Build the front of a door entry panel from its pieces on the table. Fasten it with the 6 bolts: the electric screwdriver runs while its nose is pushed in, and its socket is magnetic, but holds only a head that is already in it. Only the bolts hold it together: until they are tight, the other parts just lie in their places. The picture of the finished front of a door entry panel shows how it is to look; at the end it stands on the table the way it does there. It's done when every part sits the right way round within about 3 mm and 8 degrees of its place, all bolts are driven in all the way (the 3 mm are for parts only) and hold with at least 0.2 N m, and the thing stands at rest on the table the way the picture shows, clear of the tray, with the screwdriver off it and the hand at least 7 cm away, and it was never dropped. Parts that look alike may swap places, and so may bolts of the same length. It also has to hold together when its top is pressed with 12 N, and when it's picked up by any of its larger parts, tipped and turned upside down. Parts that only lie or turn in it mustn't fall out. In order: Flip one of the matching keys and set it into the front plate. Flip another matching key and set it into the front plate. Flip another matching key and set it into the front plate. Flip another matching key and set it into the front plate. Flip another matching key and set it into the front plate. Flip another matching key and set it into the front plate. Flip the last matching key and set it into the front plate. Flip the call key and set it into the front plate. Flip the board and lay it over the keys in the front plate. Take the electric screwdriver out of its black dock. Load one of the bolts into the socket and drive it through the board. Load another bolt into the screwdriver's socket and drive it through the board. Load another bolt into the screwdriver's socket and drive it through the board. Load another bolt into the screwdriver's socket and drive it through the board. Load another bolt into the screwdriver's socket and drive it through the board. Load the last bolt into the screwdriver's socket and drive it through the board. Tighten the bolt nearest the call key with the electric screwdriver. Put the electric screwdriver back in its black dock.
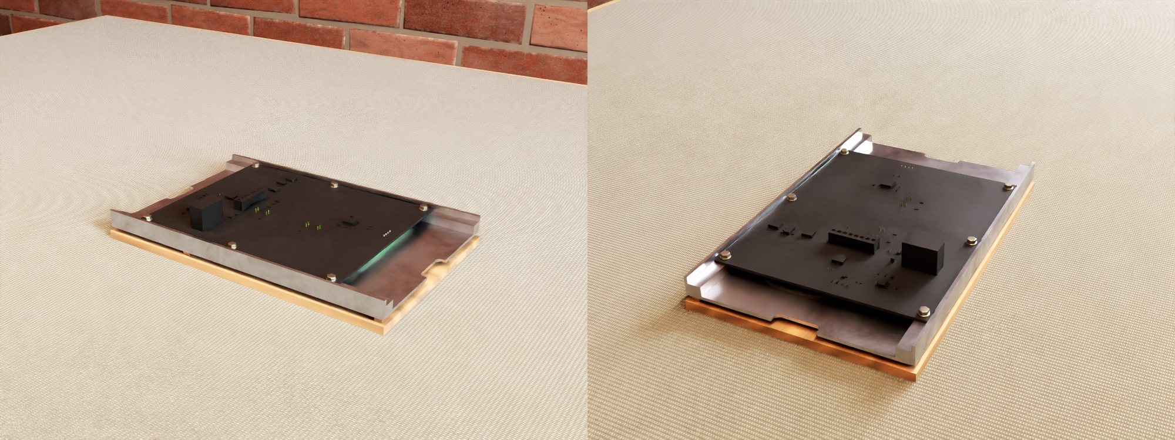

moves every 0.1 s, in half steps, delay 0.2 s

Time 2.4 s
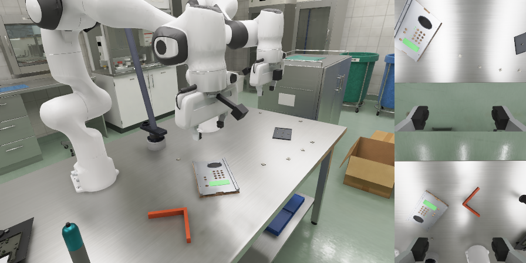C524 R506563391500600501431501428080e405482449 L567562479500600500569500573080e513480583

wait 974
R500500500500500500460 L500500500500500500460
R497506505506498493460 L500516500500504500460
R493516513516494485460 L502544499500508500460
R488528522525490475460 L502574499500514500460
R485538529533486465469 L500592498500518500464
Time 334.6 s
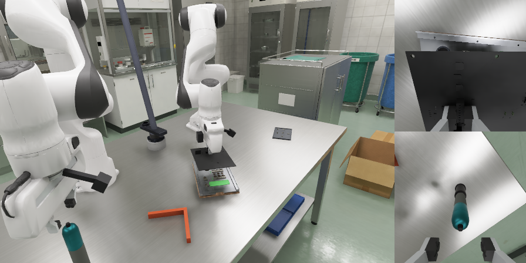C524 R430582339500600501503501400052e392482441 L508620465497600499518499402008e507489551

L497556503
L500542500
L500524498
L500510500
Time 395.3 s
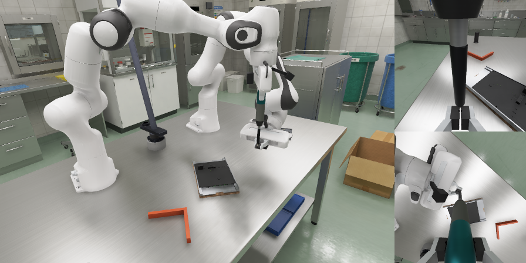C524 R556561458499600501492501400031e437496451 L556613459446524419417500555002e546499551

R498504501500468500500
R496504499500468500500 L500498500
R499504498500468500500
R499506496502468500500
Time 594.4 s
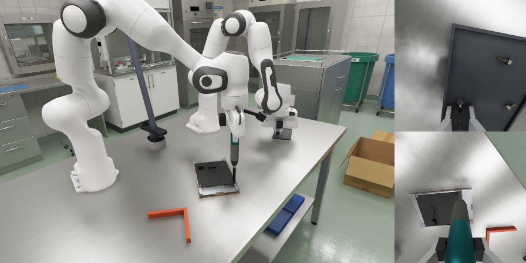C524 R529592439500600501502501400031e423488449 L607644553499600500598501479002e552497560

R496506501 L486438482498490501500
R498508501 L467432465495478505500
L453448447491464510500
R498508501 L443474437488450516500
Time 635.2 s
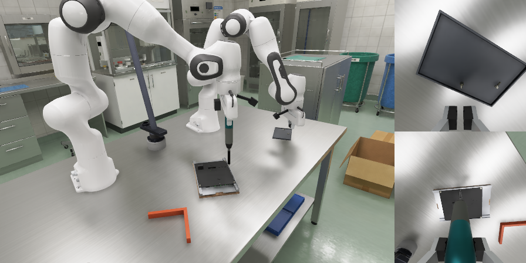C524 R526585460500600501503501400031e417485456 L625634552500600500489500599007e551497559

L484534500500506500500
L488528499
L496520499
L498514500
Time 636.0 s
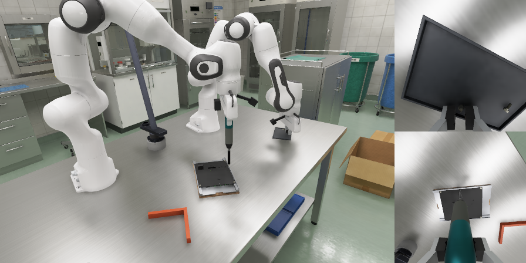C524 R526585460500600501503501400031e417485456 L622643552500600500493500600011e555501557

hold
L500502500500500500495
hold
hold
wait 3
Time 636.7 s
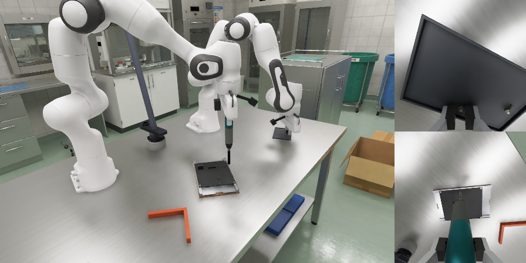C524 R526585460500600501503501400031e417485456 L622643552500600500493500600011e556501557

hold
L500502502
hold
hold
L496502501
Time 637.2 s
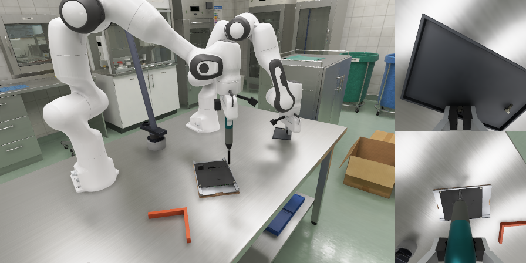C524 R526585460500600501503501400031e417485456 L622643552500600500493500600006e556501557

L489500503
L485500504
L481502504
L481504504
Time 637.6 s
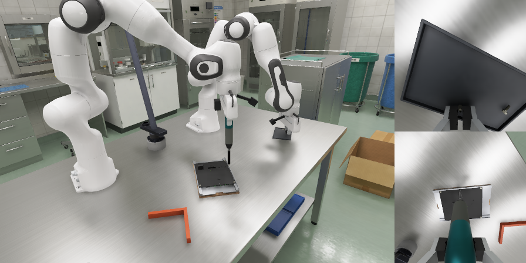C524 R526585460500600501503501400031e417485456 L621642552500600500493500600004e555500557

L485504504
L489506503500500500508
hold
hold
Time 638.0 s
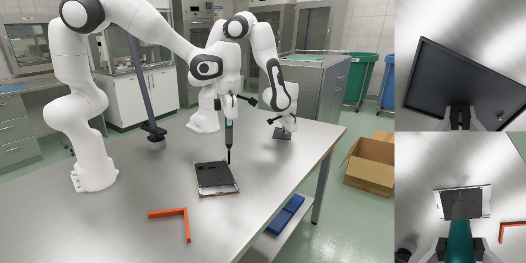C524 R526585460500600501503501400031e417485456 L618642553500600500493500600003e554499558

L500500500
hold
hold
hold
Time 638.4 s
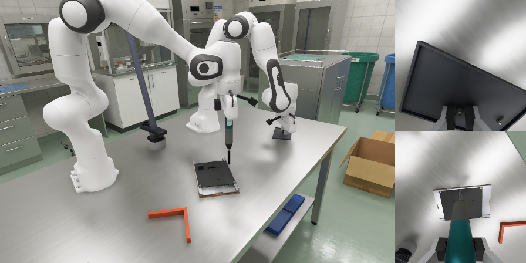C524 R526585460500600501503501400031e417485456 L617643553500600500493500600011e554499558

hold
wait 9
L500498500
L500486500
L500472500
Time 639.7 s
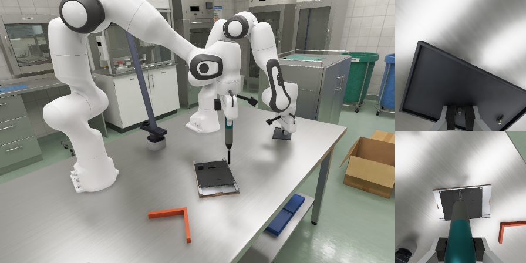C524 R526585460500600501503501400031e417485456 L617643553500600500493500600011e554499558

L500464500
L500464498
L500472500
L500484500
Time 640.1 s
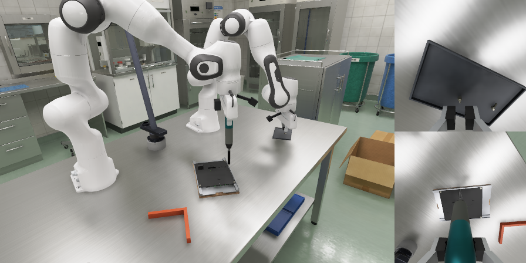C524 R526585460500600501503501400031e417485456 L617637553500600499493501600011e550496560

L500494500
hold
hold
L500498500
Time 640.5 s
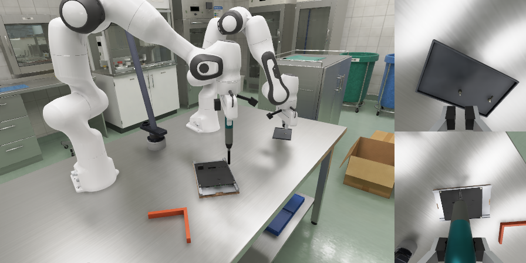C524 R526585460500600501503501400031e417485456 L617634553500600500493500600011e547494561

hold
L500500500
hold
hold
hold
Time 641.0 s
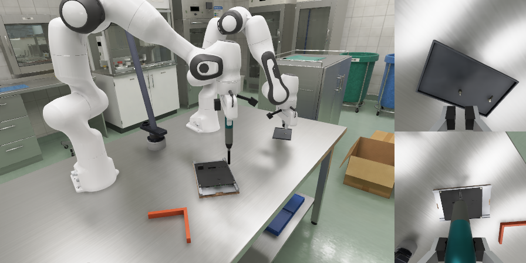C524 R526585460500600501503501400031e417485456 L617634553500600500493500600011e547494561

hold
hold
hold
hold
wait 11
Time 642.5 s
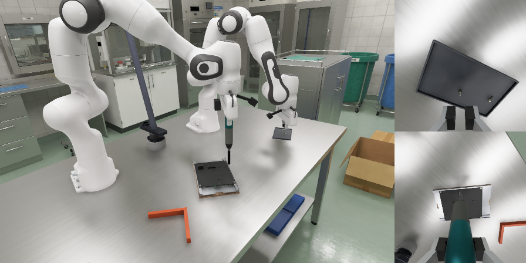C524 R526585460500600501503501400031e417485456 L617634553500600500493500600011e547494561

hold
hold
hold
hold
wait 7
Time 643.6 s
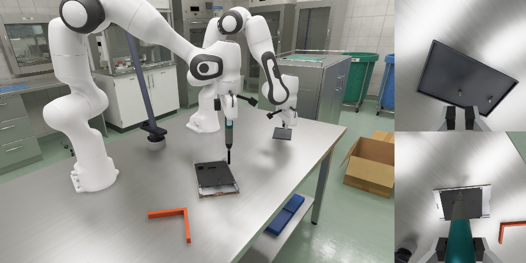C524 R526585460500600501503501400031e417485456 L617634553500600500493500600011e547494561

hold
hold
hold
hold
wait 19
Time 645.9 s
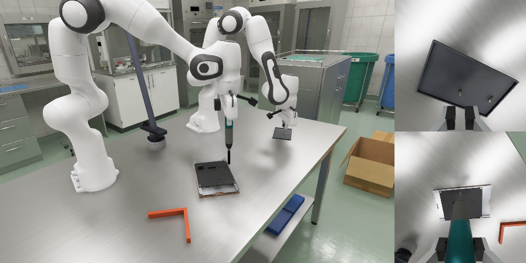C524 R526585460500600501503501400031e417485456 L617634553500600500493500600011e547494561

hold
hold
hold
hold
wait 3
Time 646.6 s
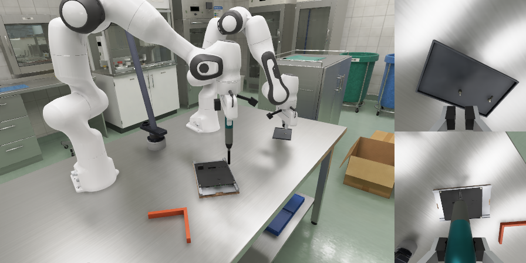C524 R526585460500600501503501400031e417485456 L617634553500600500493500600011e547494561

hold
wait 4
R500504500 L504506501500500500503
R500518500 L512522501500498500500
R498528500 L518536500500496500500
